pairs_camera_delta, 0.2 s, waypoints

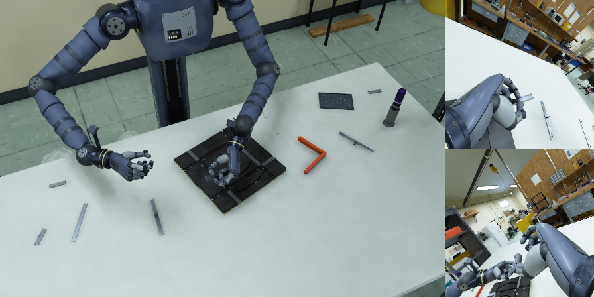R -219 35 1404, 94 -13 31, 33 50 -80, 13, tips 17 27 106, 17 67 108, 7 44 74, -10 40 66, -21 39 59. L -39 106 1528, -81 58 9, -49 -75 45, 1, tips 17 -36 106, 18 -59 108, 6 -45 63, -10 -43 56, -22 -42 51. Base. Camera 1369, 0 -64 -77

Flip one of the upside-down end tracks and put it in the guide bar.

R: position x=+0 y=+0 z=+0 rotation rx=+0.9 ry=+0.1 rz=-0.6 grip=+1 thumb thumb_x=+0 thumb_y=+1 thumb_z=+0 index index_x=+0 index_y=+0 index_z=+0 middle middle_x=+0 middle_y=+0 middle_z=+0 ring ring_x=+0 ring_y=+0 ring_z=+0 little little_x=+0 little_y=+0 little_z=+0 | L: position x=+20 y=+31 z=+13 rotation rx=+7.5 ry=+12.0 rz=-10.0 grip=-1 thumb thumb_x=+0 thumb_y=-5 thumb_z=-2 index index_x=+1 index_y=+6 index_z=-3 middle middle_x=+0 middle_y=+0 middle_z=+1 ring ring_x=+0 ring_y=+0 ring_z=+0 little little_x=+0 little_y=+0 little_z=+0 | base forward=+0 left=+0 turn_left=+0.0
